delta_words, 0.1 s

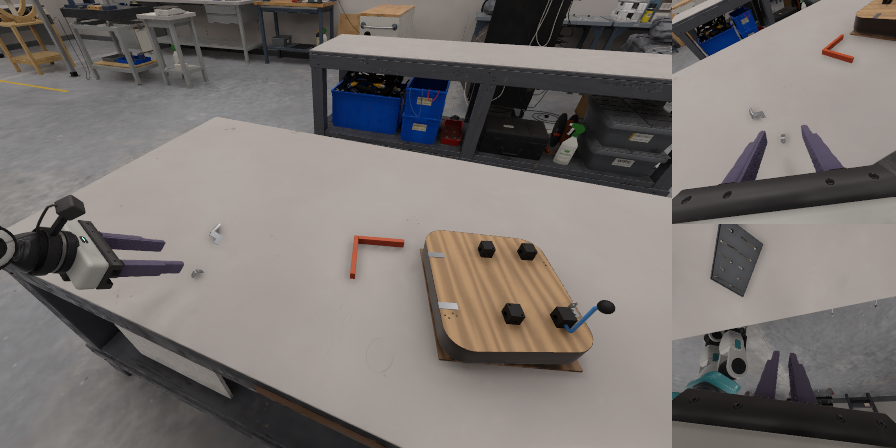R 660 349 -65, -35 87 -35, 71 0 -70, 18. L -344 443 412, 40 70 60, 74 14 -66, 64. Base. Camera 562, 0 65 76, 100 0 0

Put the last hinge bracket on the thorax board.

R right 0 L left 6 down 32 away 10 tipaway 2 cw 1 tipright 7 B500500500
